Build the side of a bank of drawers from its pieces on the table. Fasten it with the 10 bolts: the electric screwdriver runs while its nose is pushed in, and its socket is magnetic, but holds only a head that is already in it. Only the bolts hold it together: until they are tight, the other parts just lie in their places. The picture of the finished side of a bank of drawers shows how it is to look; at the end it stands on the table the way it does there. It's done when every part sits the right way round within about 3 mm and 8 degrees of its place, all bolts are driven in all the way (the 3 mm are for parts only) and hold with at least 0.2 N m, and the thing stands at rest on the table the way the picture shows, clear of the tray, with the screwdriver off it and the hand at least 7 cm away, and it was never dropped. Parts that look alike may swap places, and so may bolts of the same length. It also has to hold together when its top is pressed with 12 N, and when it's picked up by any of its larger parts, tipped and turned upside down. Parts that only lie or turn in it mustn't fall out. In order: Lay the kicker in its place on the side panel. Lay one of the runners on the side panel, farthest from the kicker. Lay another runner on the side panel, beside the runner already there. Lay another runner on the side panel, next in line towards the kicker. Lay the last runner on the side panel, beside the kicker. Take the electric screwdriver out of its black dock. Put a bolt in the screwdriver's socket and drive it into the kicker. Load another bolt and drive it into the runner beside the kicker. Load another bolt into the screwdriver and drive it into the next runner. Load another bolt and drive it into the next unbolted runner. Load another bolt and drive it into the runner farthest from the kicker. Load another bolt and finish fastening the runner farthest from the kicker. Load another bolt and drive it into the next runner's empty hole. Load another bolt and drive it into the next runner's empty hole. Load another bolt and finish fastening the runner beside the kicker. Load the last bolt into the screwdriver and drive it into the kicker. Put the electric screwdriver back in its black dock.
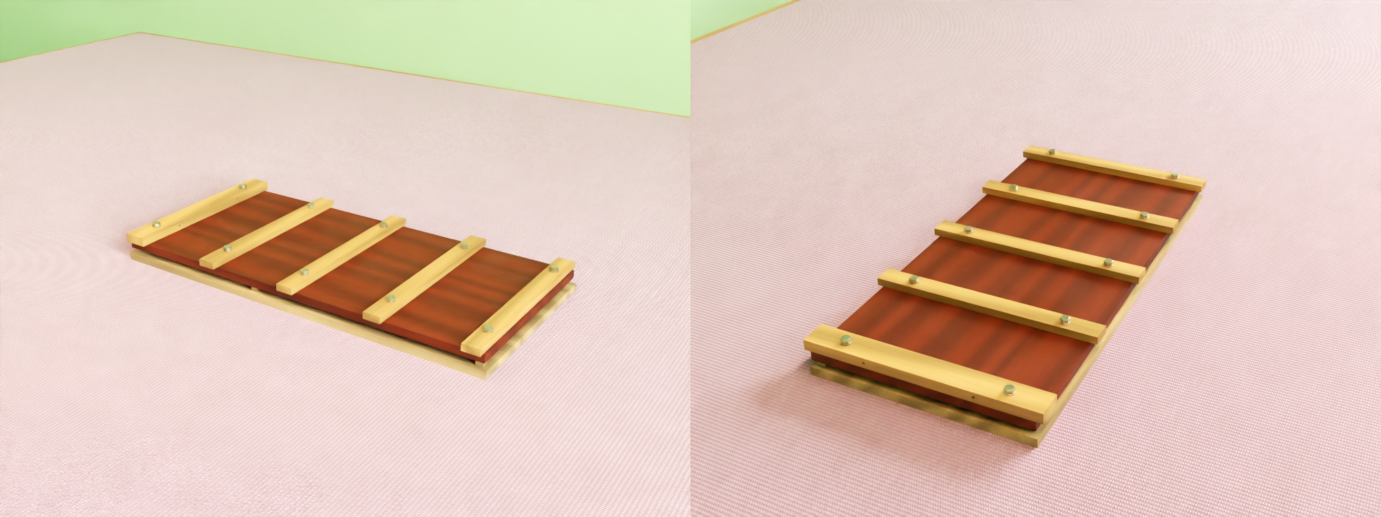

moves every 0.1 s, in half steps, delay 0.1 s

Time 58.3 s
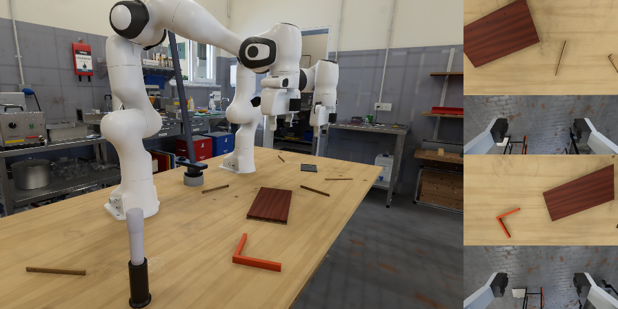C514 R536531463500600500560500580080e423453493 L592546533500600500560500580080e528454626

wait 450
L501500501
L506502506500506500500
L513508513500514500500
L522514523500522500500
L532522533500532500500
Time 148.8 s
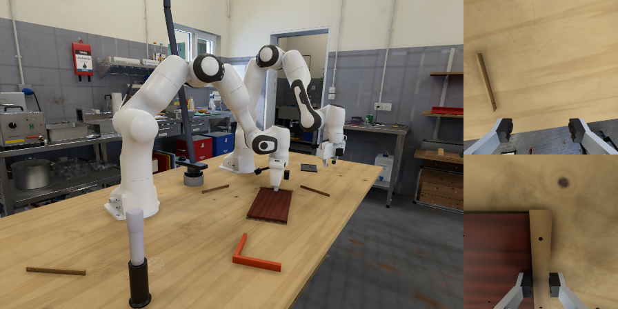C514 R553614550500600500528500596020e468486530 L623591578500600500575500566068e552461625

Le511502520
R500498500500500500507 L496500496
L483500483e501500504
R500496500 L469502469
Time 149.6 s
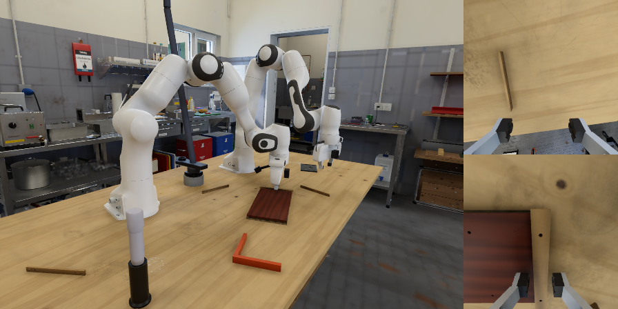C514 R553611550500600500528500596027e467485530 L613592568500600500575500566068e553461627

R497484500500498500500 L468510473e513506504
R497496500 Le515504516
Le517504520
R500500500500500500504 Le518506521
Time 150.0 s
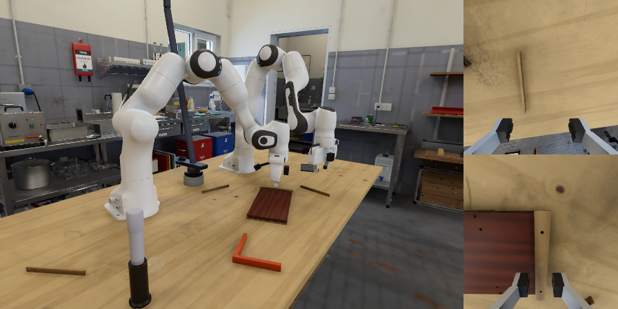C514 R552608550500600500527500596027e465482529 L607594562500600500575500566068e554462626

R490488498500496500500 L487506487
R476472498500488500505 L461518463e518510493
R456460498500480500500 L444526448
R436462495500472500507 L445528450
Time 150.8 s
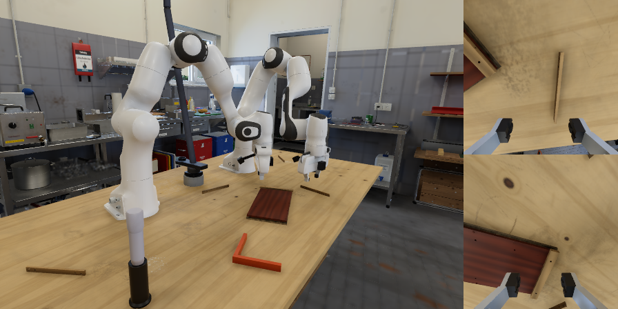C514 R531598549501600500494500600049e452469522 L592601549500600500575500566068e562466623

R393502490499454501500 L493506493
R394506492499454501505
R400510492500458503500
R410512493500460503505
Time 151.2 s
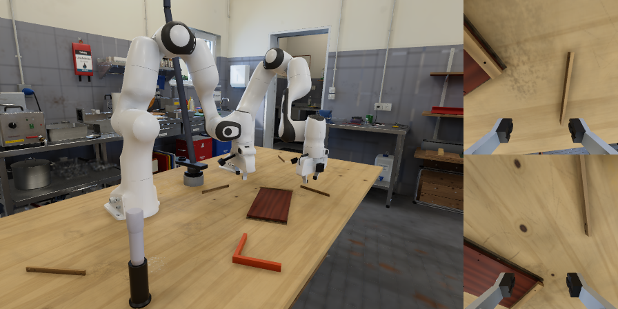C514 R508599547501600500461500592062e442461515 L590602547500600500575500566068e563468621

R425512492500466500500
R439510495500472500500
R455510497500480503500
R470508498500488503500
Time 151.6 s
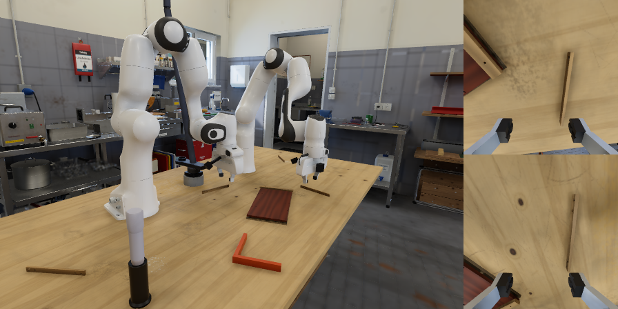C514 R493601545501600500440500580067e436458512 L591602548500600500575500566068e563467621

R484506498499494501500
hold
R499502501500500500500
R500500500
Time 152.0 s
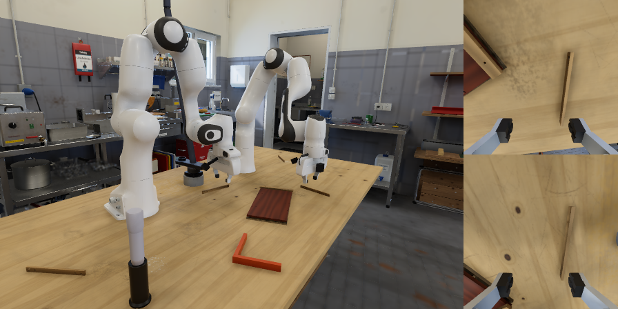C514 R490602545500600500437500578067e436458512 L591602548500600500575500566068e563467621

hold
hold
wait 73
L500500500500500500493
L506504503
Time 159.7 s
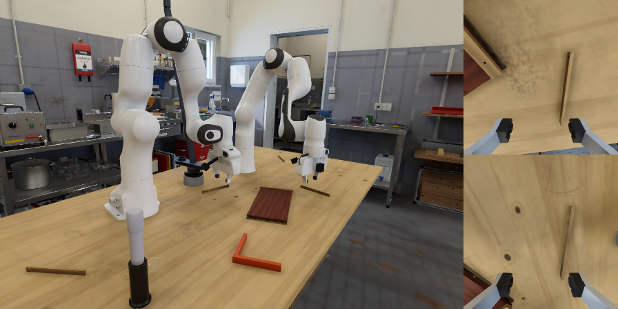C514 R490602545500600500437500578067e436458512 L591602548500600500575500566068e563467621

L511512509500500500475
L518522519
L524530524500500500483
L525536523
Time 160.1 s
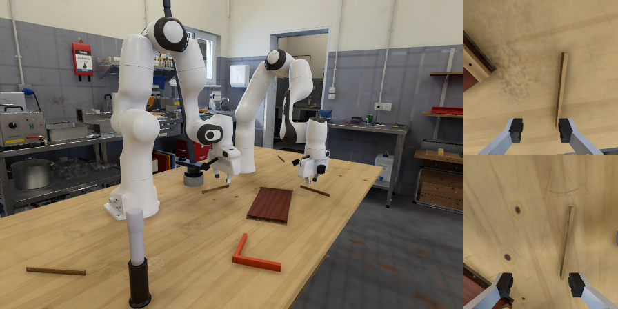C514 R490602545500600500437500578067e436458512 L593606550500600500575500566036e565469621

L521538519
L514534511
L506528506
L500520503
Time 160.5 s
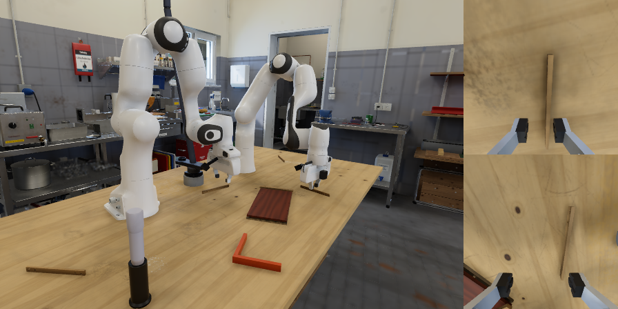C514 R490602545500600500437500578067e436458512 L597612553499600500575500566030e570473620

L499512499
L497506494
L492502491
L490498490
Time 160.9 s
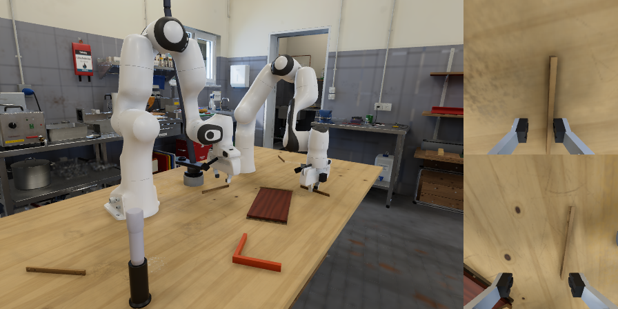C514 R490602545500600500437500578067e436458512 L597616553499600500575500566030e572475619

L490498493
hold
hold
L500498500
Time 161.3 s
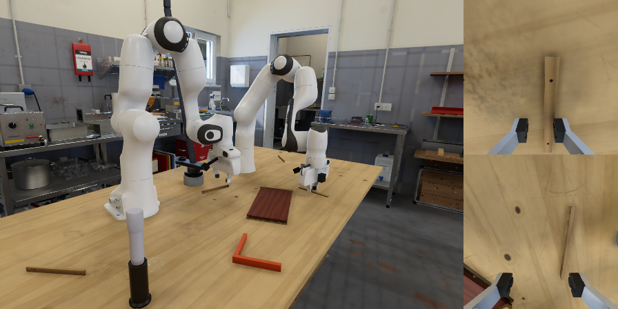C514 R490602545500600500437500578067e436458512 L595615552500600500575500566030e571475618

hold
L500500500
hold
hold
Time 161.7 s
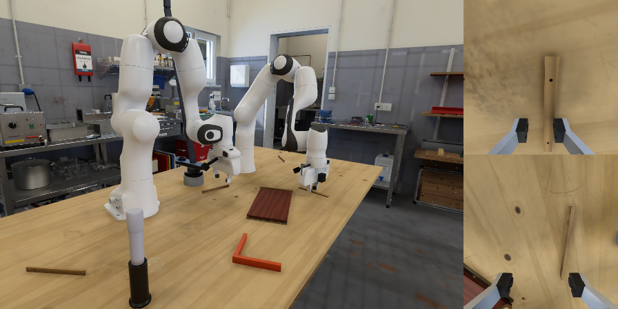C514 R490602545500600500437500578067e436458512 L595615552500600500575500566030e571475618

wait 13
L501500501
L507502504
L511506509
L511510509500498500500
L507510507
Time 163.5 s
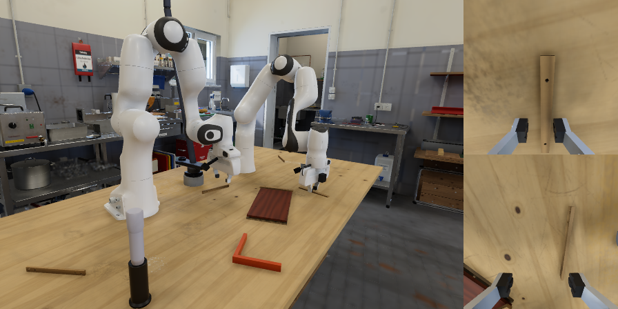C514 R490602545500600500437500578067e436458512 L596616553500600500575500566030e572476618

L504508504
L501506501
hold
hold
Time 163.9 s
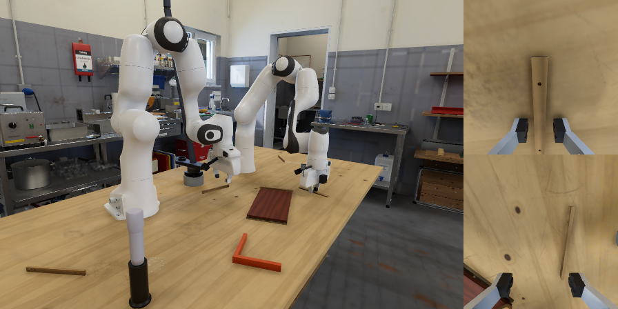C514 R490602545500600500437500578067e436458512 L598618554500600500574500567030e573477618

L500500500500500500478
hold
hold
hold
hold
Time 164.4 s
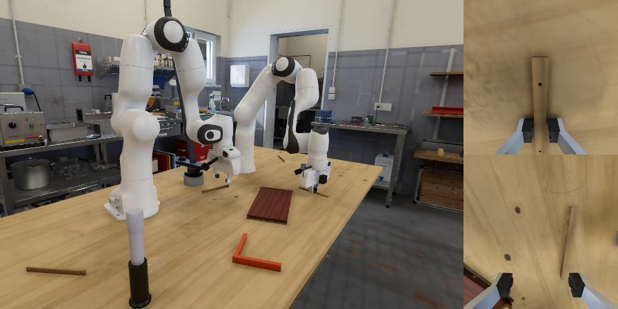C514 R490602545500600500437500578067e436458512 L597618554500600500574500567013e573477618

hold
hold
L500500500500500500490
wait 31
L500498500
L499494499
L499488499
L499478499
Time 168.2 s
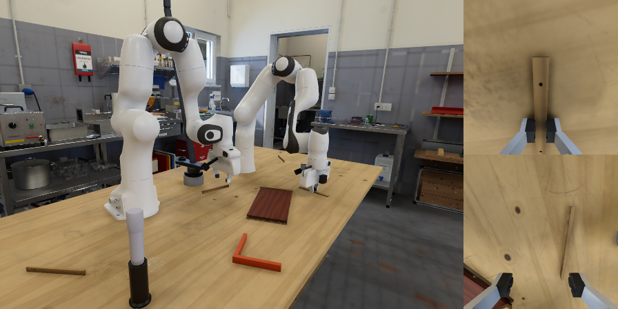C514 R490602545500600500437500578067e436458512 L597617554500600500574500567012e573476618

L499468496
L492460489500498500500
L482458479500496500500
L472456466500494500500e472478502
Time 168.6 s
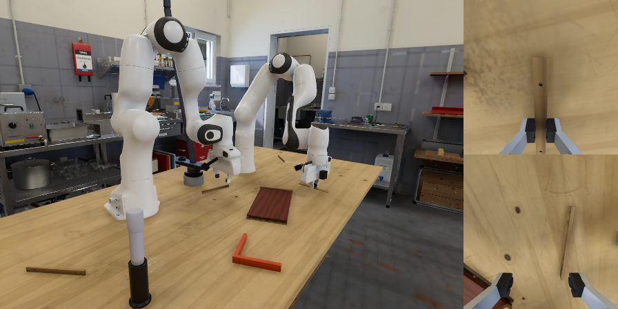C514 R490602545500600500437500578067e436458512 L596611552500600500574500567012e569472620

L462458456500492500500
L448464444500488500500
L437472433500486500500
L432480427501486501500
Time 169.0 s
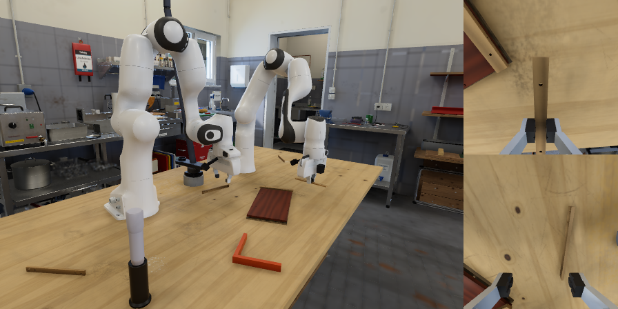C514 R490602545500600500437500578067e436458512 L589602543500600499569500572012e562468619

L433484426500486500500
L433488426500484500500
L433488426500484500500e492510466
L434490427500484500500
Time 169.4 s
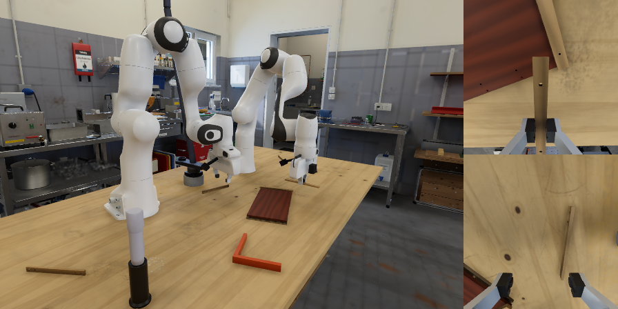C514 R490602545500600500437500578067e436458512 L574599528500600500560500580012e558468611

L434492424499486501500
L434496421497486500500
L434502421499484499500
L433504423500484500500
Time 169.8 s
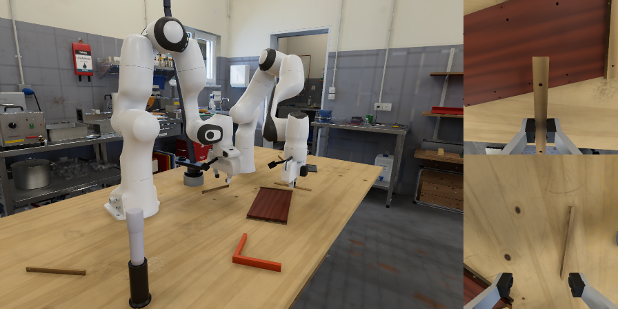C514 R490602545500600500437500578067e436458512 L560597511500600500550500587012e556472602

L434506424500486500500e492532449
L436508426497486500500
L436512426497484500500
L441518434499486499500
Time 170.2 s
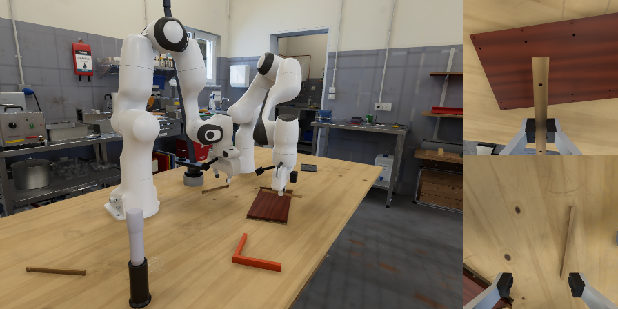C514 R490602545500600500437500578067e436458512 L546599495499600501539500592012e554479590

L453528446499490499500
L464534457497492500500
L472536469497494500500
L483532480499496499500
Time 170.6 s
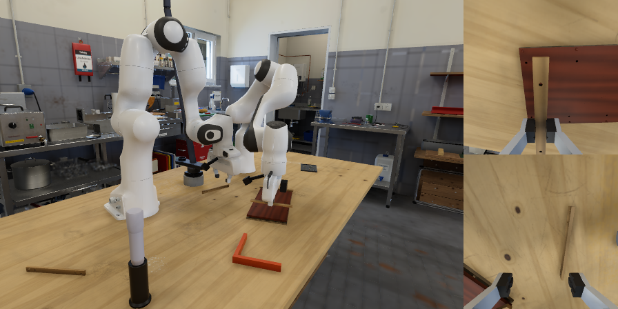C514 R490602545500600500437500578067e436458512 L535604483500600500530500595012e550488580

L492528489
L497522497
L497514500
hold
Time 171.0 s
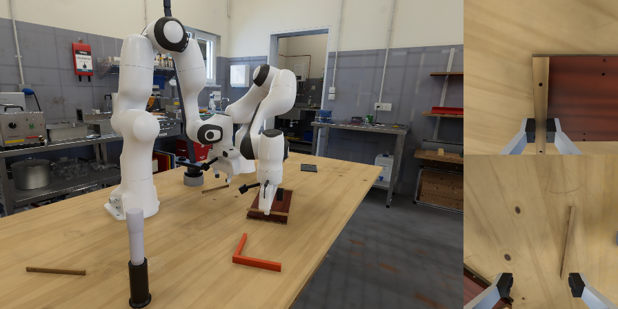C514 R490602545500600500437500578067e436458512 L532610480500600500528500596012e549492576

L500502500
hold
hold
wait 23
L500504500
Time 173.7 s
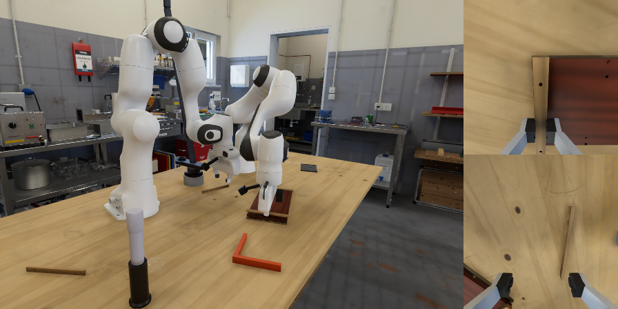C514 R490602545500600500437500578067e436458512 L532611480500600500529500596012e549493576

L500508500
L499512501e509510497
L499512501
L500512500
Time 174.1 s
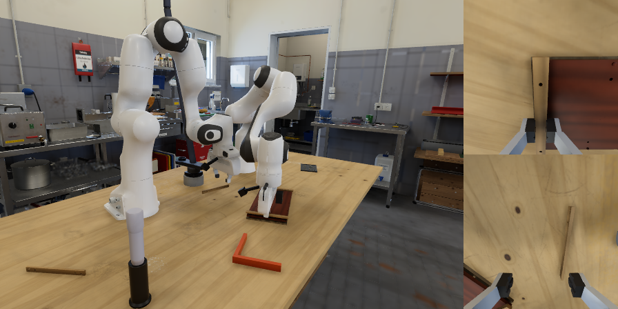C514 R490602545500600500437500578067e436458512 L532613480500600500529500596012e549494575

L499508499
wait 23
L500502500500500500500
hold
hold
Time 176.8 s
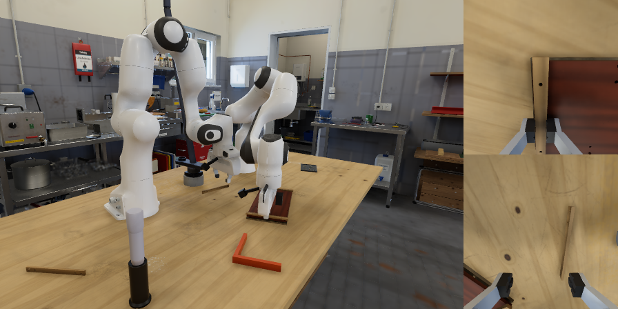C514 R490602545500600500437500578067e436458512 L532614480500600500528500596012e550495575

L500502500
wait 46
L500502500500500500515
L500502500500500500504
hold
hold
L499500501500500500507
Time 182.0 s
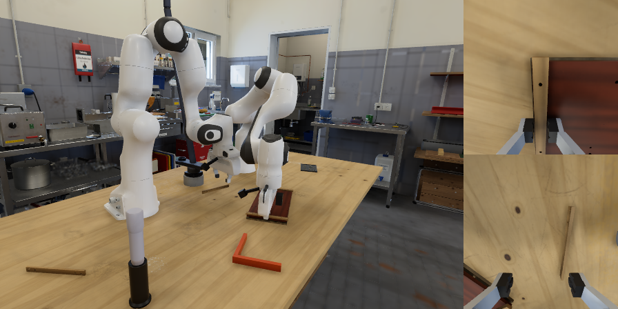C514 R490602545500600500437500578067e436458512 L532614480500600500528500596016e550495575

hold
L499498499
hold
hold
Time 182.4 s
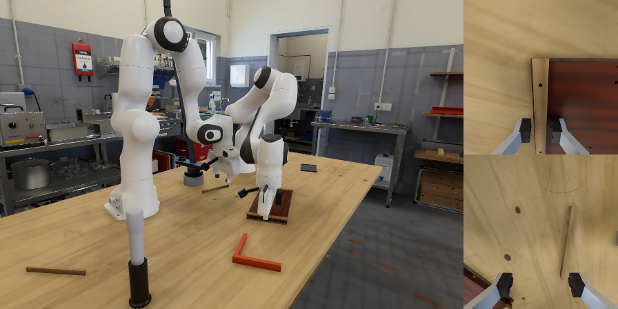C514 R490602545500600500437500578067e436458512 L532614480500600500528500596023e550495575

L500494500
L503488500
L504478501
L506472509
